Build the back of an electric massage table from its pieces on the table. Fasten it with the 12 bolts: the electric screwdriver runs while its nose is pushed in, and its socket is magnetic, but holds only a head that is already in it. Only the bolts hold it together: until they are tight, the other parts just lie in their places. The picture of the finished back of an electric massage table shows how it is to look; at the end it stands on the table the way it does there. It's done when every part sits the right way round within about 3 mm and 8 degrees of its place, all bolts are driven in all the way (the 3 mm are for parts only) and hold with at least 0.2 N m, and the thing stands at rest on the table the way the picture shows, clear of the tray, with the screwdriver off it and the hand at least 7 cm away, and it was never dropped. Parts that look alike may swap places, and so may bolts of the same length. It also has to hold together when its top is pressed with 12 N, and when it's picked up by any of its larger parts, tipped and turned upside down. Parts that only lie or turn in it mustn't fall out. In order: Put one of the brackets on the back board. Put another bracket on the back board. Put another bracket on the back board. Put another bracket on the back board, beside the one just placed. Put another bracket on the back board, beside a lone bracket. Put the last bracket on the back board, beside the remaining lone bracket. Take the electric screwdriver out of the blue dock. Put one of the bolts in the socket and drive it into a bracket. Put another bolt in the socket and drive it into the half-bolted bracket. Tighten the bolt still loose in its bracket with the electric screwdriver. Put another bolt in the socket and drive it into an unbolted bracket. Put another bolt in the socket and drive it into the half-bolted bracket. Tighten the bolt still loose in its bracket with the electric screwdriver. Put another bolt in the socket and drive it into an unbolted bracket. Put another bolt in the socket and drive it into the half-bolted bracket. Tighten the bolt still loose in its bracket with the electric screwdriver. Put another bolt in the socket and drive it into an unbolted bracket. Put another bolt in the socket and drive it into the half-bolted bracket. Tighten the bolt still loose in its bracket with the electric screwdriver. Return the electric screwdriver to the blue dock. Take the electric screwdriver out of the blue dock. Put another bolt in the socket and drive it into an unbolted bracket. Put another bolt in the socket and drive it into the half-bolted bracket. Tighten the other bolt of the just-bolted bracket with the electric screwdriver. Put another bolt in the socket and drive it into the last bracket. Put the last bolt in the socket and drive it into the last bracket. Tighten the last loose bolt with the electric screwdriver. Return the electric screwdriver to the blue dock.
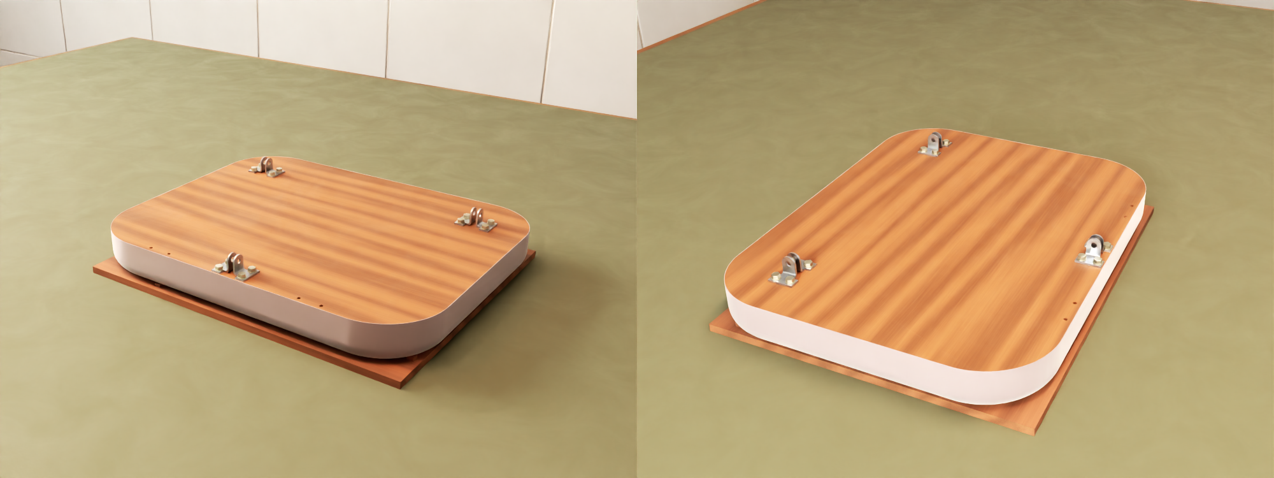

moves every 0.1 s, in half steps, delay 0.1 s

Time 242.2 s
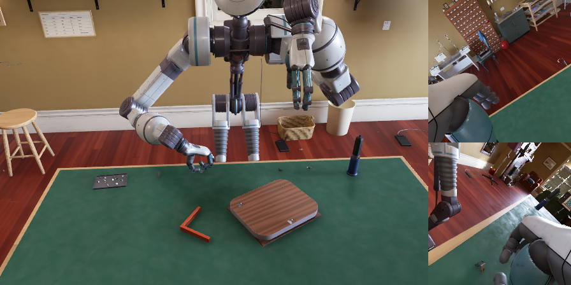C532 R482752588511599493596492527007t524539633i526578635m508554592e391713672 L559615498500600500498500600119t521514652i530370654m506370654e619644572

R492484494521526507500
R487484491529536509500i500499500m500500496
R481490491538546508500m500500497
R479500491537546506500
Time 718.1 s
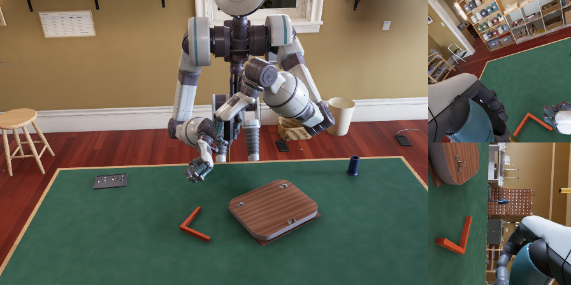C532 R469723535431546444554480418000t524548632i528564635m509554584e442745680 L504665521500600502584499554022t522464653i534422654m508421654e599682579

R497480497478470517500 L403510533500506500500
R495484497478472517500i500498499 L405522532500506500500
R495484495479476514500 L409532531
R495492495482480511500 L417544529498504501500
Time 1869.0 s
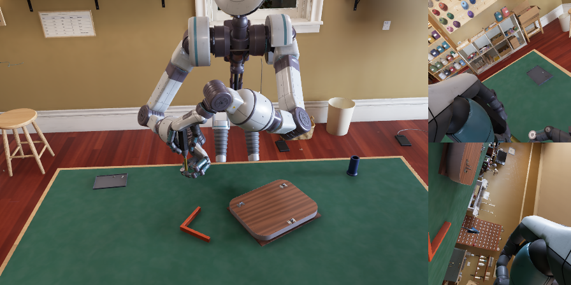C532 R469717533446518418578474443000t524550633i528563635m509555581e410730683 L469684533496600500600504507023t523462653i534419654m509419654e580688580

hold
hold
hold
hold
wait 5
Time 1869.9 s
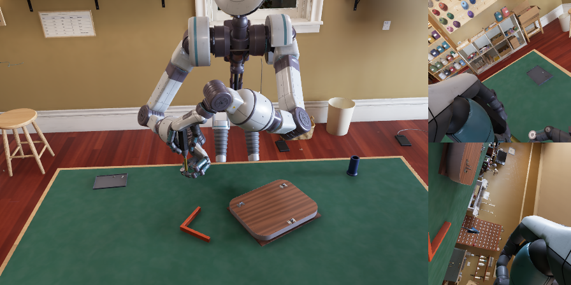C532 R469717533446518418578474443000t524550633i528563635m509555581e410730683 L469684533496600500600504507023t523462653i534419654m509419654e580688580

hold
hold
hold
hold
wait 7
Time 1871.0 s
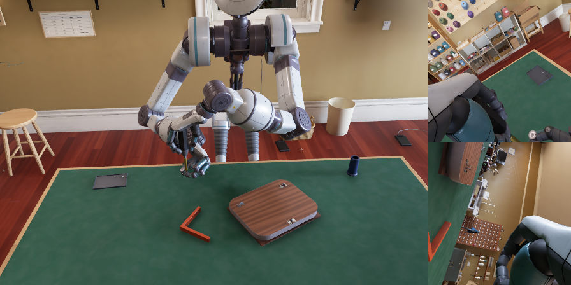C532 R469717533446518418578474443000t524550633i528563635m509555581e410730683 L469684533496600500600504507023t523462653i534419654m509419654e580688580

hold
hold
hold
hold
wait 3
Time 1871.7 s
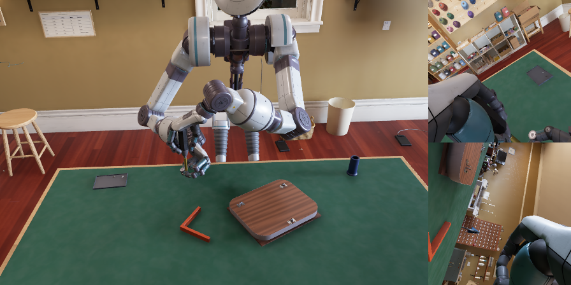C532 R469717533446518418578474443000t524550633i528563635m509555581e410730683 L469684533496600500600504507023t523462653i534419654m509419654e580688580

hold
hold
hold
hold
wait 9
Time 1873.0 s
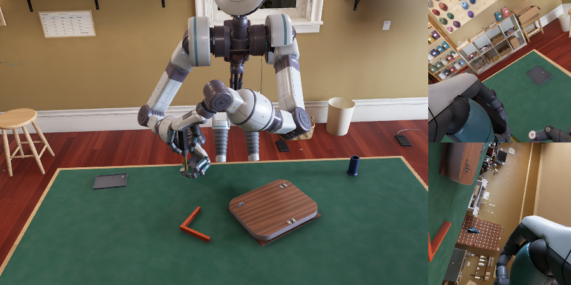C532 R469717533446518418578474443000t524550633i528563635m509555581e410730683 L469684533496600500600504507023t523462653i534419654m509419654e580688580

hold
hold
hold
hold
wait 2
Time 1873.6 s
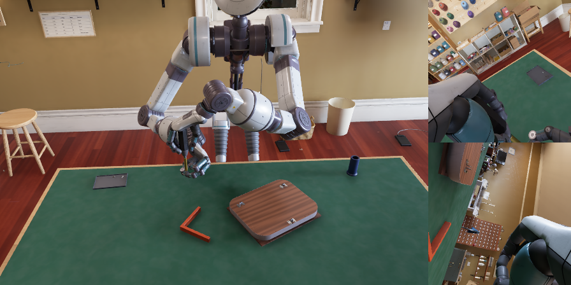C532 R469717533446518418578474443000t524550633i528563635m509555581e410730683 L469684533496600500600504507023t523462653i534419654m509419654e580688580

hold
hold
hold
hold
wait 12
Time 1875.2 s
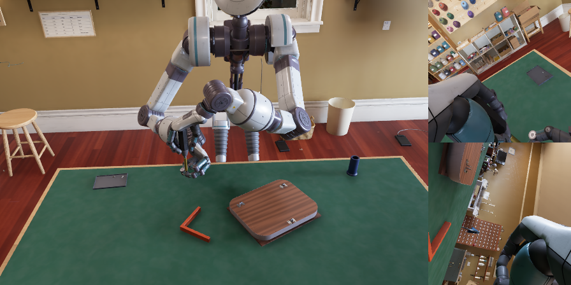C532 R469717533446518418578474443000t524550633i528563635m509555581e410730683 L469684533496600500600504507023t523462653i534419654m509419654e580688580

hold
hold
hold
hold
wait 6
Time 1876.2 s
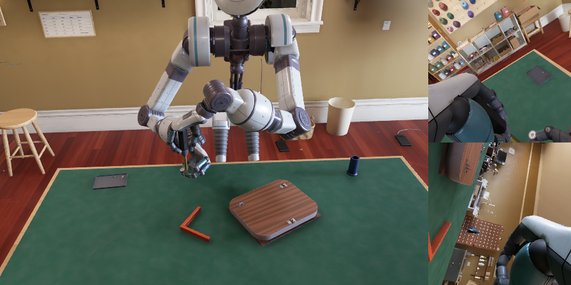C532 R469717533446518418578474443000t524550633i528563635m509555581e410730683 L469684533496600500600504507023t523462653i534419654m509419654e580688580

hold
hold
hold
hold
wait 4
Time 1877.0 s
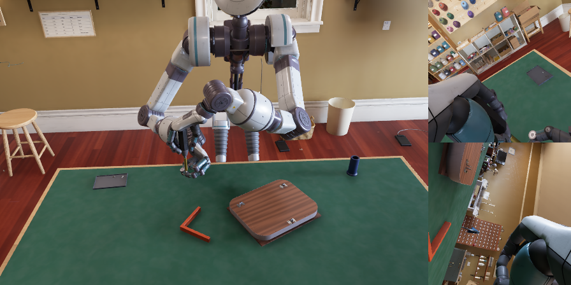C532 R469717533446518418578474443000t524550633i528563635m509555581e410730683 L469684533496600500600504507023t523462653i534419654m509419654e580688580

hold
hold
hold
hold
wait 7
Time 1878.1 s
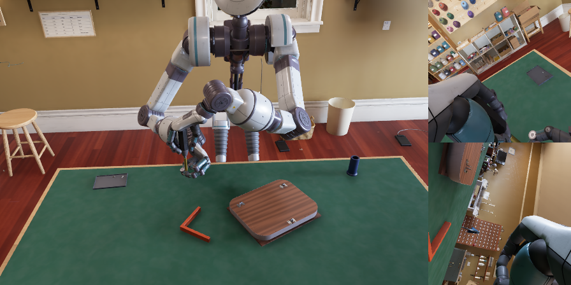C532 R469717533446518418578474443000t524550633i528563635m509555581e410730683 L469684533496600500600504507023t523462653i534419654m509419654e580688580

hold
hold
hold
hold
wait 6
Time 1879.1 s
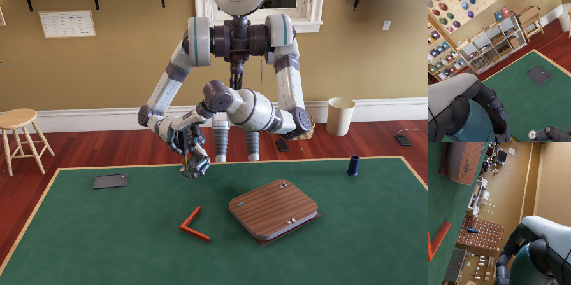C532 R469717533446518418578474443000t524550633i528563635m509555581e410730683 L469684533496600500600504507023t523462653i534419654m509419654e580688580

hold
hold
hold
hold
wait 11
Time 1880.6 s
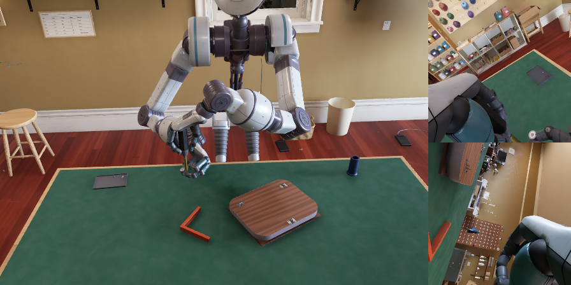C532 R469717533446518418578474443000t524550633i528563635m509555581e410730683 L469684533496600500600504507023t523462653i534419654m509419654e580688580

hold
hold
hold
hold
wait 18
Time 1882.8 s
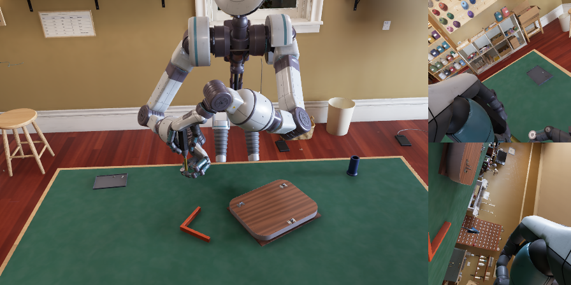C532 R469717533446518418578474443000t524550633i528563635m509555581e410730683 L469684533496600500600504507023t523462653i534419654m509419654e580688580

hold
hold
hold
hold
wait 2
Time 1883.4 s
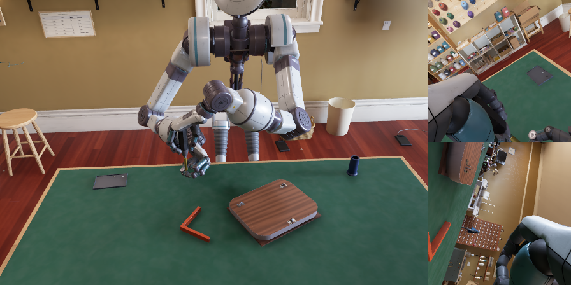C532 R469717533446518418578474443000t524550633i528563635m509555581e410730683 L469684533496600500600504507023t523462653i534419654m509419654e580688580

hold
hold
hold
hold
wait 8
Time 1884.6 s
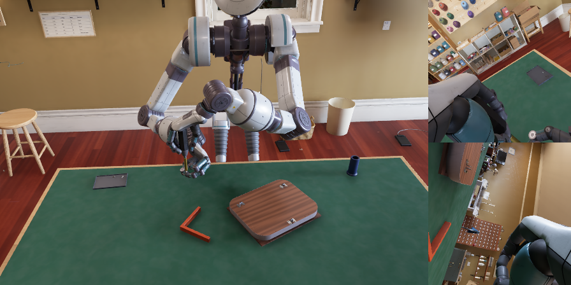C532 R469717533446518418578474443000t524550633i528563635m509555581e410730683 L469684533496600500600504507023t523462653i534419654m509419654e580688580

hold
hold
hold
hold
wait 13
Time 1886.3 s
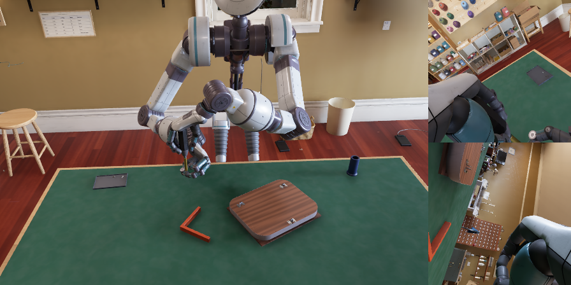C532 R469717533446518418578474443000t524550633i528563635m509555581e410730683 L469684533496600500600504507023t523462653i534419654m509419654e580688580

hold
hold
hold
hold
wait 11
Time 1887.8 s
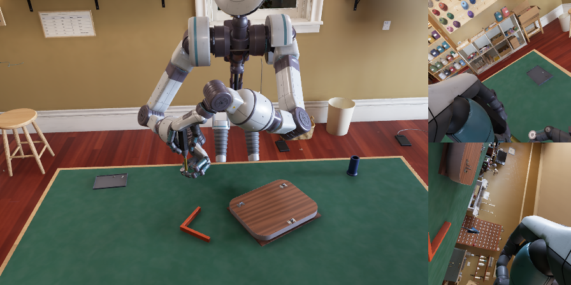C532 R469717533446518418578474443000t524550633i528563635m509555581e410730683 L469684533496600500600504507023t523462653i534419654m509419654e580688580

hold
hold
hold
hold
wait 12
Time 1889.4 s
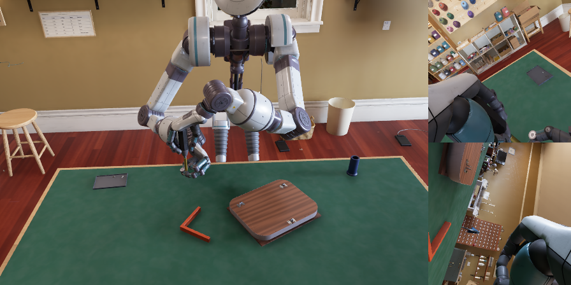C532 R469717533446518418578474443000t524550633i528563635m509555581e410730683 L469684533496600500600504507023t523462653i534419654m509419654e580688580

hold
hold
hold
hold
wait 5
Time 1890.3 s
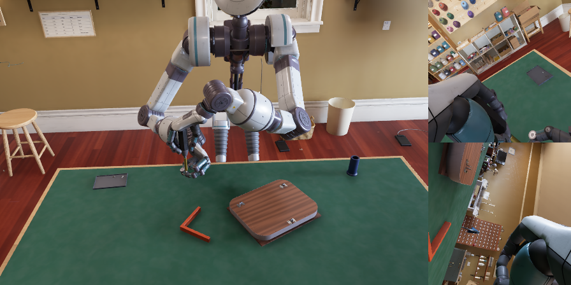C532 R469717533446518418578474443000t524550633i528563635m509555581e410730683 L469684533496600500600504507023t523462653i534419654m509419654e580688580

hold
hold
hold
hold
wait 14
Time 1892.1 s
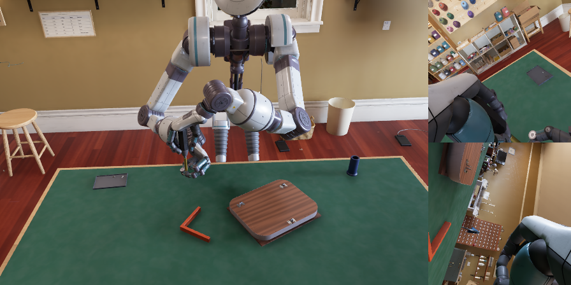C532 R469717533446518418578474443000t524550633i528563635m509555581e410730683 L469684533496600500600504507023t523462653i534419654m509419654e580688580

hold
hold
hold
hold
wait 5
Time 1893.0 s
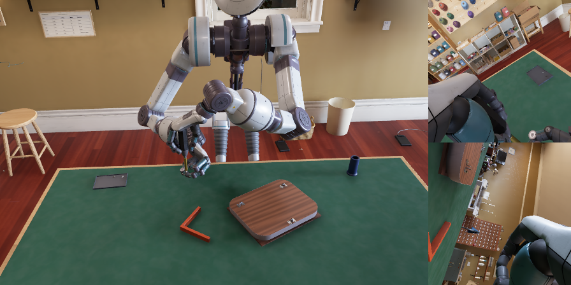C532 R469717533446518418578474443000t524550633i528563635m509555581e410730683 L469684533496600500600504507023t523462653i534419654m509419654e580688580

hold
hold
hold
hold
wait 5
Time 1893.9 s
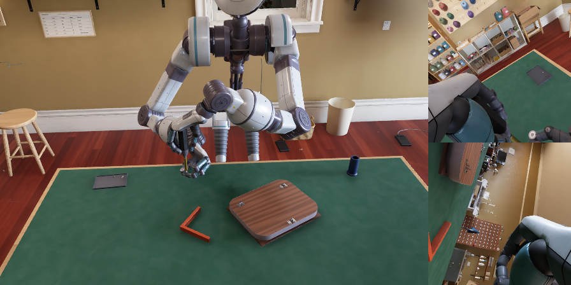C532 R469717533446518418578474443000t524550633i528563635m509555581e410730683 L469684533496600500600504507023t523462653i534419654m509419654e580688580

hold
hold
hold
hold
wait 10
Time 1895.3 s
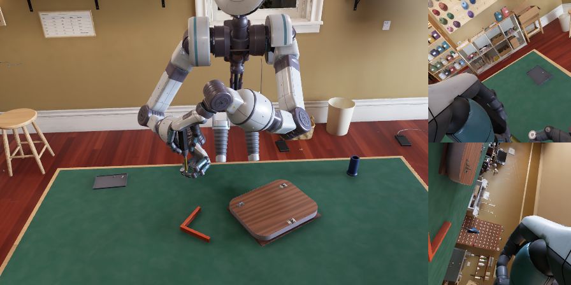C532 R469717533446518418578474443000t524550633i528563635m509555581e410730683 L469684533496600500600504507023t523462653i534419654m509419654e580688580

hold
hold
hold
hold
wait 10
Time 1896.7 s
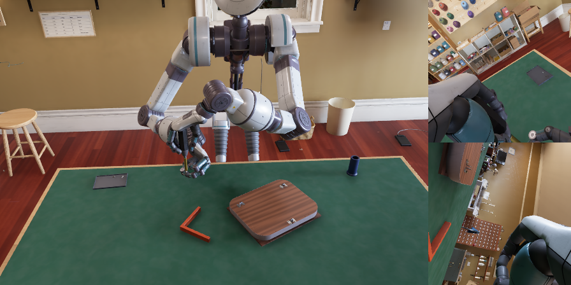C532 R469717533446518418578474443000t524550633i528563635m509555581e410730683 L469684533496600500600504507023t523462653i534419654m509419654e580688580

hold
hold
hold
hold
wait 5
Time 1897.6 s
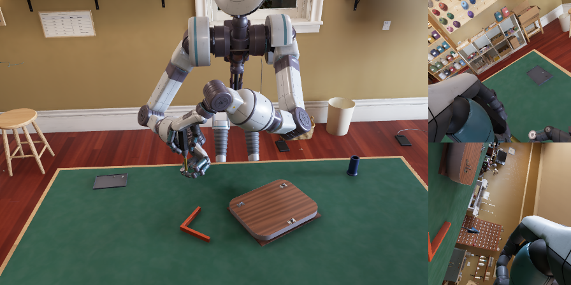C532 R469717533446518418578474443000t524550633i528563635m509555581e410730683 L469684533496600500600504507023t523462653i534419654m509419654e580688580

hold
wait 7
R501500502 L500496500
R505498509t501501499i500501500m500500502 L502486501500496500500
R509498516t500501499i499502500m500500507 L506472500499492498500
